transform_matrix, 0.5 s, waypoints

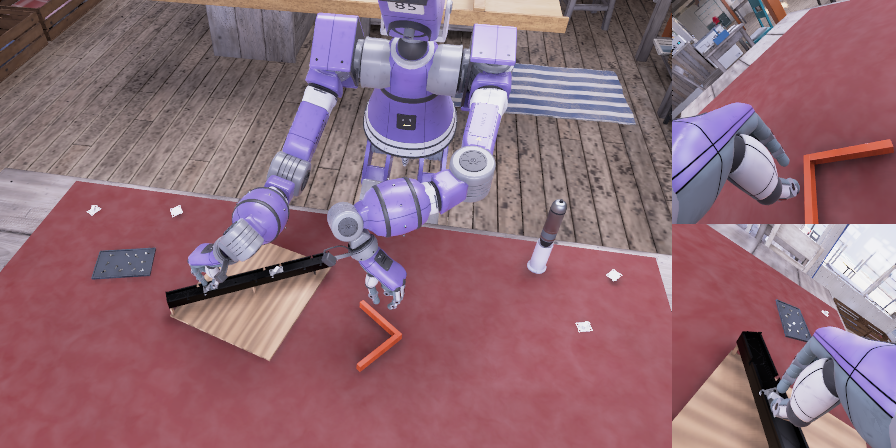R 570 -396 71, -3 -5 -100, -26 -96 6, 2, tips 15 35 124, 16 59 125, 7 45 64, -10 42 57. L 562 21 97, 0 0 -100, -24 -97 0, 9, tips 15 -30 125, 15 -64 126, 7 -44 74, -10 -40 66. Base. Camera 1324 77 1082, -70 -15 -70, -21 98 -1
right matrix: 0.966 -0.257 -0.027 0.570 -0.258 -0.965 -0.050 -0.396 -0.013 0.055 -0.998 0.071; gripper: 0.002; thumb: 0.015 0.035 0.124; index: 0.016 0.059 0.125; middle: 0.007 0.045 0.064; ring: -0.010 0.042 0.057
left matrix: 0.970 -0.242 -0.001 0.562 -0.242 -0.970 0.000 0.021 -0.001 0.000 -1.000 0.097; gripper: 0.009; thumb: 0.015 -0.030 0.125; index: 0.015 -0.064 0.126; middle: 0.007 -0.044 0.074; ring: -0.010 -0.040 0.066
base: 0.000 0.000 0.000

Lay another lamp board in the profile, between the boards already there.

right matrix: 0.967 -0.257 -0.003 0.557 -0.257 -0.967 -0.004 -0.393 -0.002 0.004 -1.000 0.094; gripper: 0.011; thumb: 0.015 0.029 0.124; index: 0.015 0.065 0.126; middle: 0.006 0.044 0.073; ring: -0.010 0.041 0.065
left matrix: 0.970 -0.242 -0.001 0.562 -0.242 -0.970 0.000 0.021 -0.001 0.001 -1.000 0.097; thumb: 0.014 -0.029 0.125; index: 0.015 -0.064 0.125; middle: 0.007 -0.044 0.075
